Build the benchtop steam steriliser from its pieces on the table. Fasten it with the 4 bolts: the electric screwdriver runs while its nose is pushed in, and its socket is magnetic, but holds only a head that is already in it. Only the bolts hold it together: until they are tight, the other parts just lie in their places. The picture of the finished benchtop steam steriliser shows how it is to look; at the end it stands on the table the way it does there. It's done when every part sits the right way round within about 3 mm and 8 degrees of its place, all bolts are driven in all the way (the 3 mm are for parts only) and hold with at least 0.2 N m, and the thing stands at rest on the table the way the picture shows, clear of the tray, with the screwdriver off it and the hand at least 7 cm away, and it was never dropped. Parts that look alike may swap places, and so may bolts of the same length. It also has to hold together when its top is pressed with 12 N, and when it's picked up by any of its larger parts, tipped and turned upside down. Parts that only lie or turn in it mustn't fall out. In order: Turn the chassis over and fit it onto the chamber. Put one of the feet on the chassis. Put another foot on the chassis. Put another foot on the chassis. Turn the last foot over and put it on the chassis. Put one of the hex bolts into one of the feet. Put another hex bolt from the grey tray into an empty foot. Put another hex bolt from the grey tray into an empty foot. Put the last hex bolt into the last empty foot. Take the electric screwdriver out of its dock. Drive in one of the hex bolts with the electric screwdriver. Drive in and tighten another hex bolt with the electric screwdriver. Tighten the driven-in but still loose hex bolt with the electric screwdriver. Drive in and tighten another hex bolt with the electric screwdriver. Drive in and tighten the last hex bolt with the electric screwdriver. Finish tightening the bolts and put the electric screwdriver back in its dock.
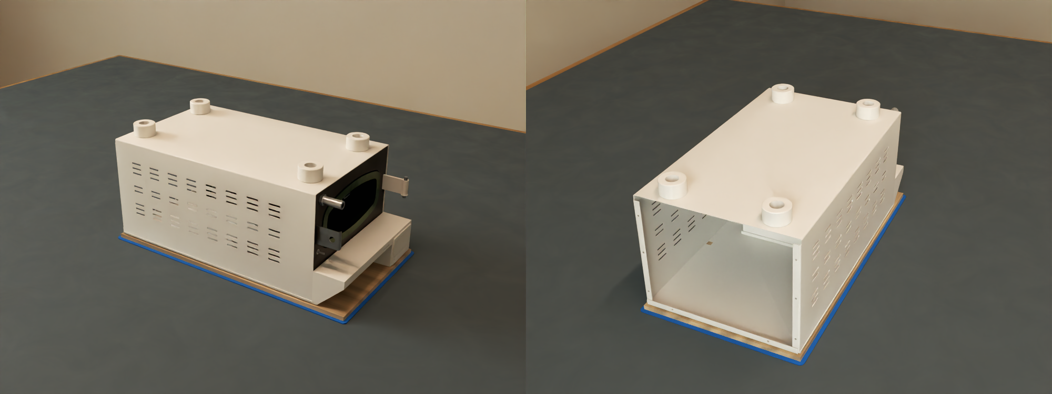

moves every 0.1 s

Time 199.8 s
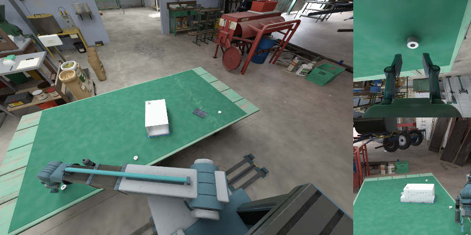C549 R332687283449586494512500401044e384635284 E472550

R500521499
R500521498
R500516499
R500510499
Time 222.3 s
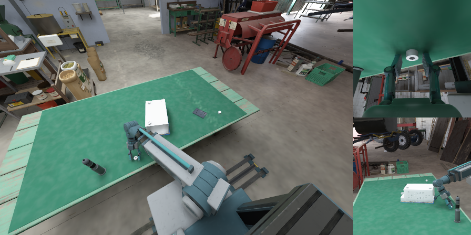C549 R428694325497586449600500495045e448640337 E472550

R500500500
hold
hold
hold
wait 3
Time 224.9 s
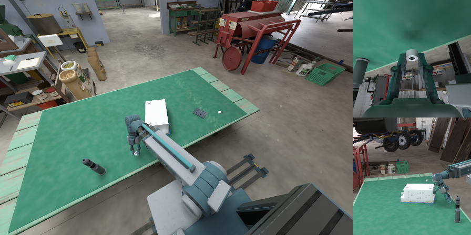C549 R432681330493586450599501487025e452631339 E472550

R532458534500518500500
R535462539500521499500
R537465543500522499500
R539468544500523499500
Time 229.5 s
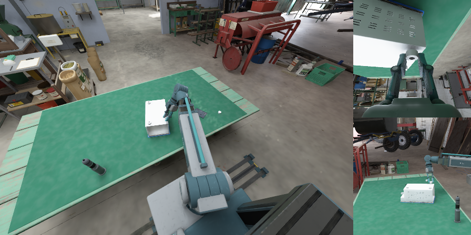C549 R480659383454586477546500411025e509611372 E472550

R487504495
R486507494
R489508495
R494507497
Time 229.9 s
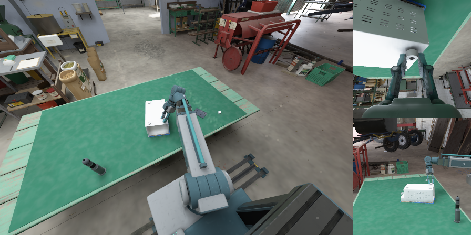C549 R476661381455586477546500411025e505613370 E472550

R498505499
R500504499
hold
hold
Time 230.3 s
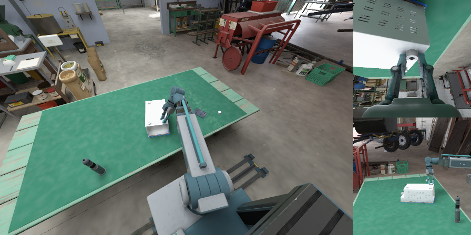C549 R475662381454586477546501411025e505614370 E472550

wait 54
R500502500500500499515
hold
hold
hold
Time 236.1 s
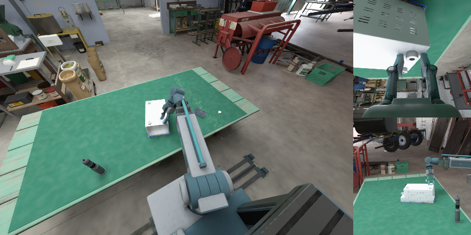C549 R475662381455586477546501411037e505614369 E472550

hold
hold
R500497500
R500491499
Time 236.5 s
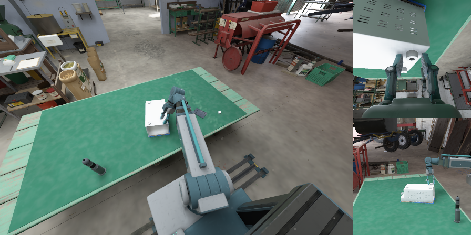C549 R475662381455586477546500411040e505614369 E472550

R505485501500501499500
R516481506500503497500
R530485513500506493504
R544493521500508489500
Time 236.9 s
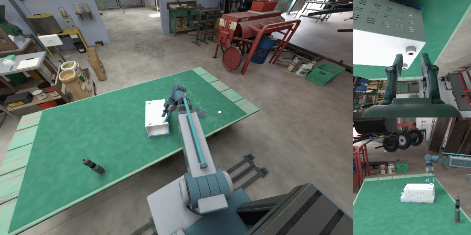C549 R480656383457588479543499410041e508608370 E472550

R553501526501510486500
R558506529501511485500
R560509529501511484500
R560511528501511484500
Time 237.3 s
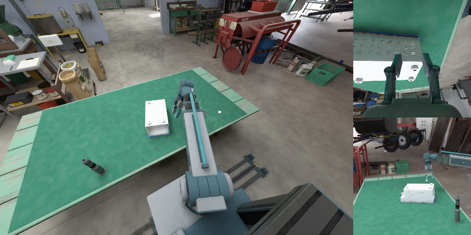C549 R500657392470594484530493405044e517606377 E472550

R560512528501511484500
R560513527501511484500
R560513526501511483500
R560515526501511483500
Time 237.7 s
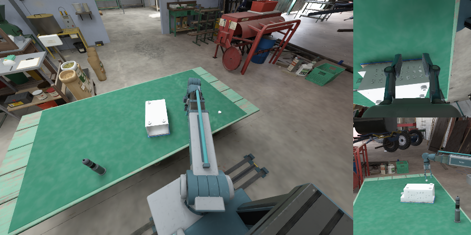C549 R521661401486598487515489402044e527608384 E472550

R560515525501511484500
R560514525501511484500
R558514525501511484500
R557514525501511484500
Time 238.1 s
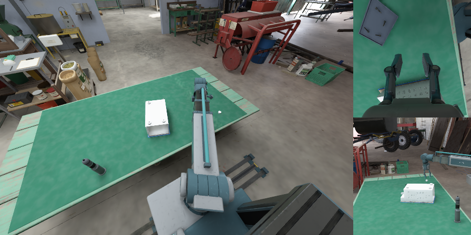C549 R542666410503599489499489401044e537611392 E472550

R557515526501511484500
R558516526502511484500
R559518526502511484500
R560518526501511484500
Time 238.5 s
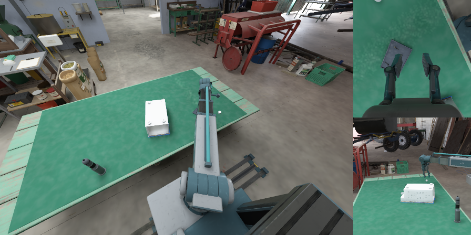C549 R563672418520597488484491402044e546617401 E472550

R561518526501511484500
R561519526501511484500
R558519525501510484500
R553520523501510486500
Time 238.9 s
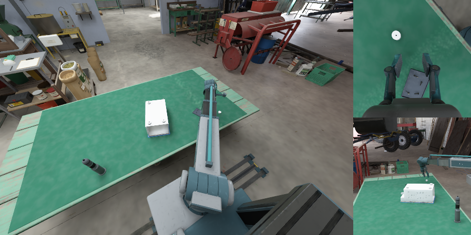C549 R584678427536592485470496405044e557625412 E472550

R543519520501508488500
R531517514501506491500
R518512508
R508507503
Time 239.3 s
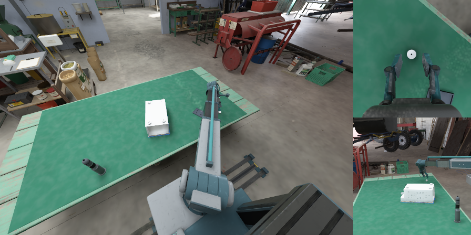C549 R597684432545587482462501408044e564632419 E472550

hold
R500501501500500499500
hold
R500500500
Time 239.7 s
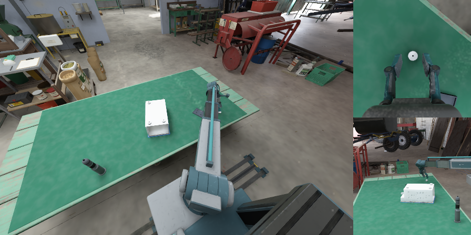C549 R597685432546587482461501408044e564633420 E472550

hold
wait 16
R500501500
R501504500
R501509499
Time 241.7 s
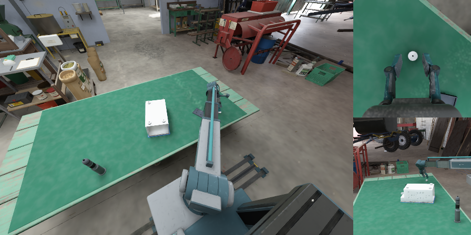C549 R598685432546587482462501408044e564634419 E472550

R502516498
R501521498
R501521498
R501517498
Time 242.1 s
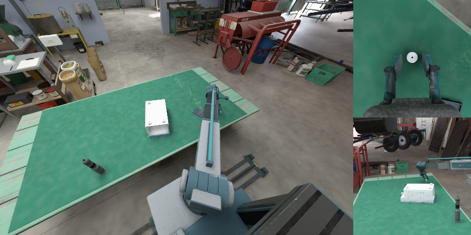C549 R598691432546587482461501408044e564639419 E472550

R501510499
hold
hold
R500500500501500501474
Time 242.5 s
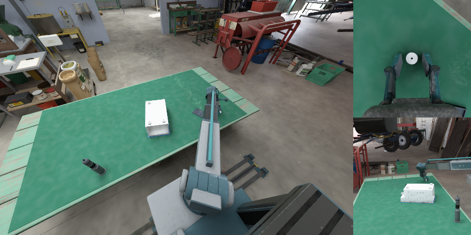C549 R598694431546587482462501408044e565641419 E472550

hold
R500500500500500500500
hold
hold
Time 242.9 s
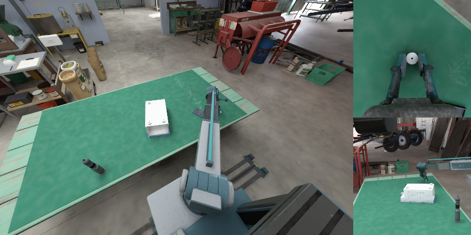C549 R598694431546587482462501408025e565641419 E472550

hold
hold
R500500500500500500504
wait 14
R500499500501500502500
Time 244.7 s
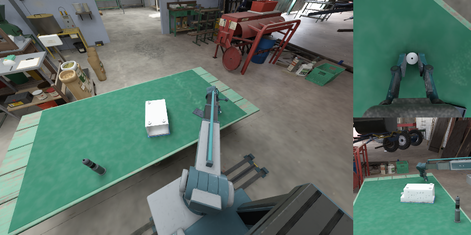C549 R598694431546587482462501408025e565641419 E472550

R501496499502500504500
R502494499504500509500
R502493499505500513500
R503494499507500517500
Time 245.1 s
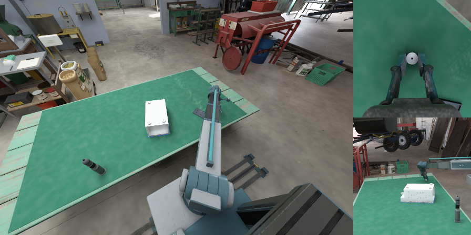C549 R599692431538591485461501408025e569638417 E472550

R503495499508500519500
R503496499508500521500
R503496499508500521500
R503496499509500521500
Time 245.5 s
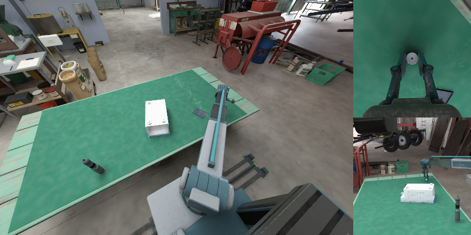C549 R600691431515599495461501408025e581633412 E472550

R503497499509500521500
R503498499509500521500
R503499499508500522500
R503500499508500522500
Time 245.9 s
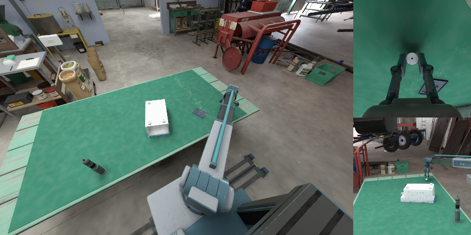C549 R600690431493600505461501408025e595631406 E472550

R503500499509500522500
R503501499509500521500
R503501499509500521500
R503501499508500521500
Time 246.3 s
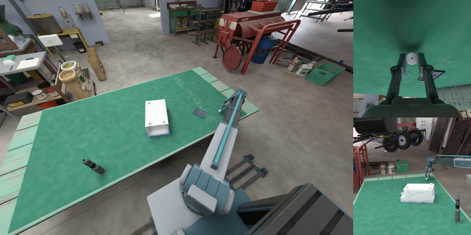C549 R601691430464592516460501408025e608635401 E472550

R503502499508500521500
R503503499508500521500
R502504499509500521500
R502504499509500522500
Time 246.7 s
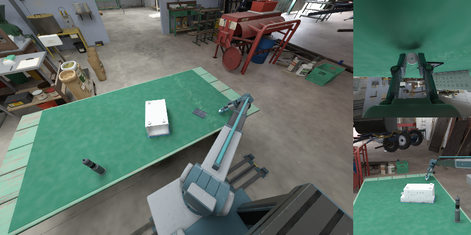C549 R602691430442578525460500408025e620643396 E472550

R502505499509500521500
R502505500508500520500
R502506500507500518500
R501506500506500515500
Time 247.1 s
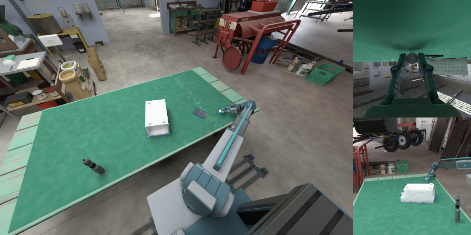C549 R602693430427560532460500408025e629654393 E472550

R501506499504500511500
R501503499502500506500
hold
hold
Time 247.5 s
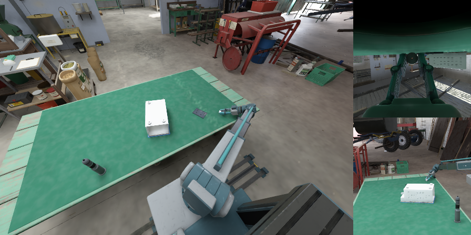C549 R603695430420549534460500408025e632660392 E472550

hold
hold
hold
R500500500500500500517
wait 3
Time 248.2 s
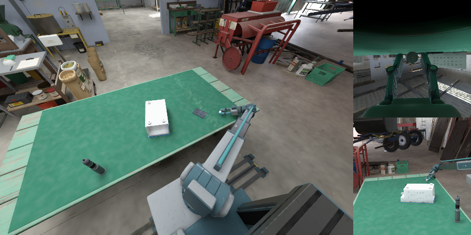C549 R603695430420549534460500408038e632660392 E472550

hold
hold
hold
R500498501499500498500
R499495501498500495500
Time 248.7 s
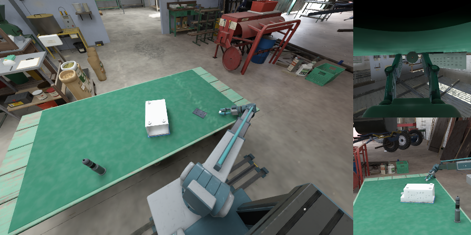C549 R603694430421550534460499408042e632659392 E472550

R499491500496500490500
R499490500495500486500
R499490500493500482500
R499492500492500480500
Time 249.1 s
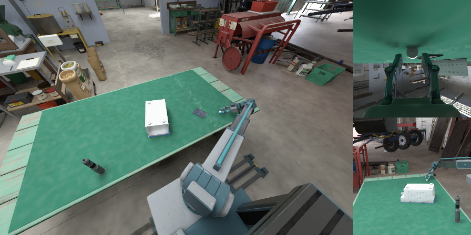C549 R602691430431566530460500408042e627650394 E472550

R498494500492500479500
R498496501492500479500
R498497501492500479500
R498497501491500479500
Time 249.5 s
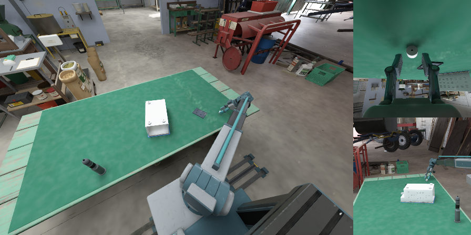C549 R602690430450584522460500408042e617639397 E472550

R498497501491500478500
R498498501491500478500
R497499501492500479500
R498499501492500479500
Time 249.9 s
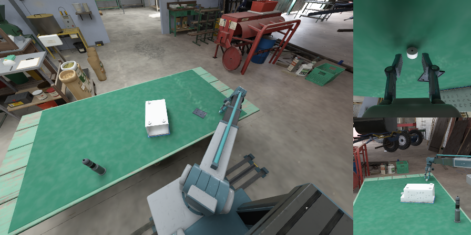C549 R601689430473596512461501408042e605633402 E472550

R497499501492500479500
R496499502491500478500
R496499502491500478500
R497499501492500479500
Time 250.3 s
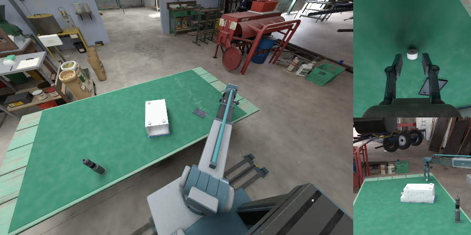C549 R600688431496600503461501408042e591630408 E472550

R497500501492500479500
R497500501492500479500
R497501502491500479500
R497501501491500479500
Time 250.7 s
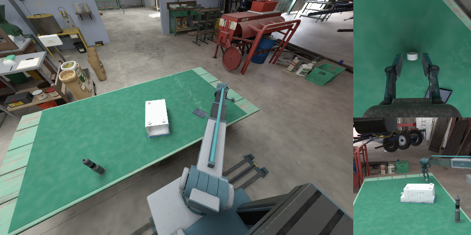C549 R600688431525597491461501408042e578631413 E472550

R497501501492500480500
R497500501493500482500
R498500501495500486500
R499500501496500491500
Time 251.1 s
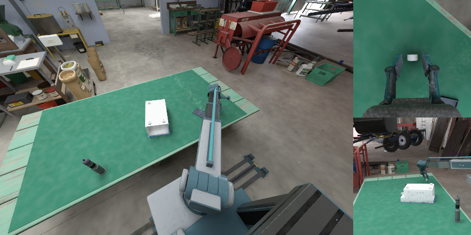C549 R599688431543589483461502408042e567635417 E472550

R500500500498500495500
R500500500
hold
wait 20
R499501500500500500505
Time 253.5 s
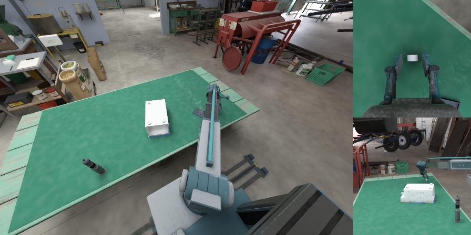C549 R599688431546587482461502408042e565637418 E472550

R498506501
R496512501
R496516501
R497515501500500500497
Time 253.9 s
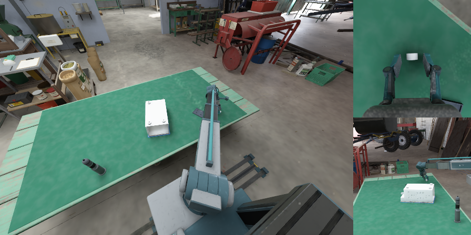C549 R598692432546587482461501408047e564640419 E472550

R499510501
R500505500
hold
R500500500500500500474
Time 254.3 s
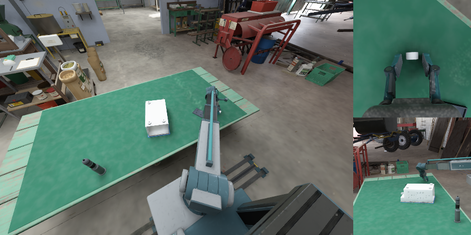C549 R597694432546587482461502408044e564642419 E472550

R500500500
hold
hold
hold
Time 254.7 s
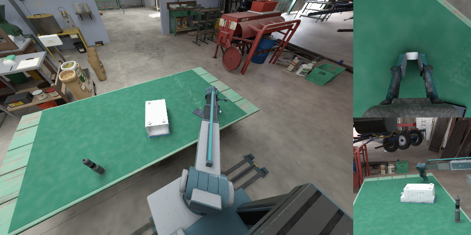C549 R597694432546587482461502408025e564642419 E472550

hold
R500500500500500500504
hold
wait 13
R500495500
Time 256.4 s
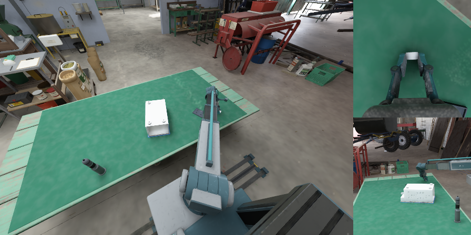C549 R597694432546587482461502408025e564642419 E472550

R498488500500500501500
R487480500501500505500
R472474500503499510500
R456471500505499516500
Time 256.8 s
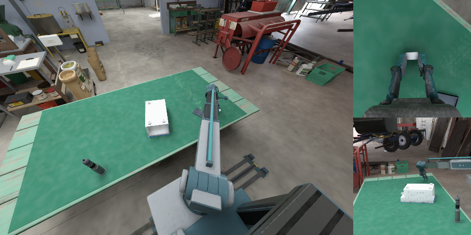C549 R593688432542589484462501408025e563635418 E472550

R445471499506498520500
R440472499506498522500
R438474498507498523500
R437477498507498523500
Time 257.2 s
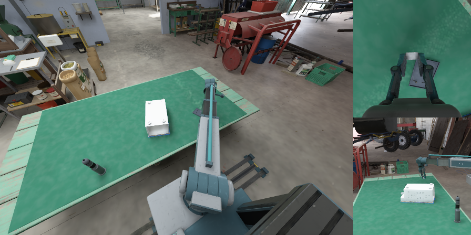C549 R573679432519598492464499407025e556623413 E472550

R436480498507498523500
R436482500507498523500
R437482501507498524500
R438482501507498524500
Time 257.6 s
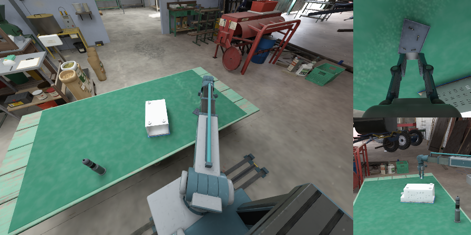C549 R551672432492600501467498406025e550616408 E472550

R438482501507498524500
R438483501507498523500
R438483501507498523500
R438484500507498524500
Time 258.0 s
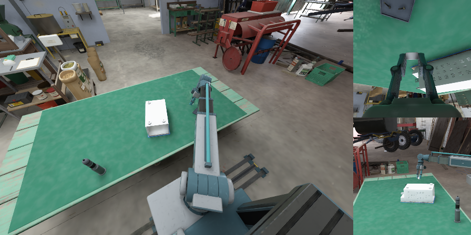C549 R529666432465593508470497405025e545613404 E472550

R437485499507498524500
R438486499507498524500
R439487500507498523500
R438488500507498523500
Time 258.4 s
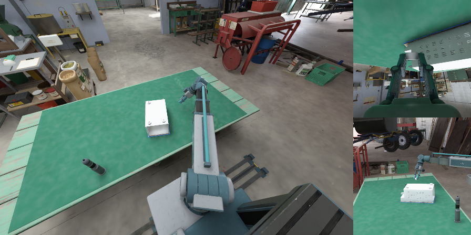C549 R507661432441579515473498404025e538616400 E472550

R438490499507498524500
R440493498507498523500
R445495498506498521500
R455499499505499517500
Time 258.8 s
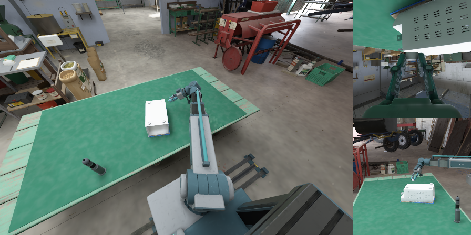C549 R486658432422559519476499403025e529623397 E472550

R468505500504499512500
R482506500502499507500
hold
R498501501500500501500
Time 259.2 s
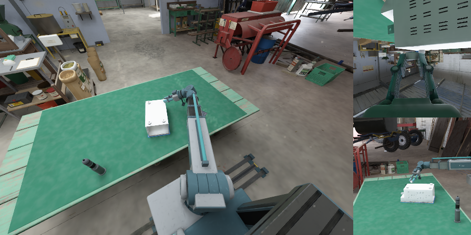C549 R477659432415550519478500403025e525628397 E472550

hold
hold
hold
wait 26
R498500500
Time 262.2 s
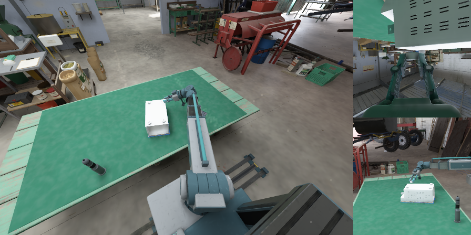C549 R477659432415549520477500403025e525628397 E472550

R493500500
R488501501
R484502503
R483504504
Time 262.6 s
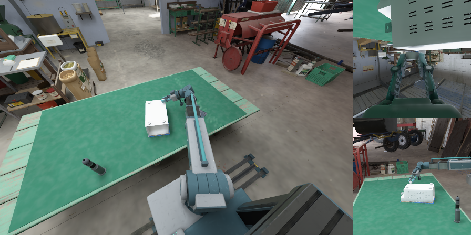C549 R474659433415549520477500403025e522629397 E472550

R484506503
R489507502
R494506501
R498504501
